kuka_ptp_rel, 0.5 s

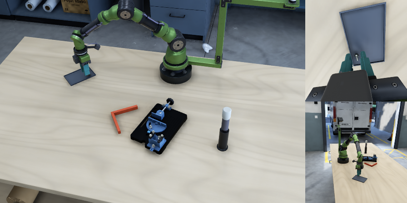R joints 61 42 -21 89 2 61 -62, 121 -463 42, 0 0 -100, -67 -74 0, 23. Camera 1487 334 1287, -68 -22 -70, -26 97 -5

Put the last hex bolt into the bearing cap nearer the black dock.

PTP_REL {A1 -2.42, A2 3.09, A3 -3.41, A4 0.22, A5 5.30, A6 -2.05, A7 -2.40}
GRIP(15.8)
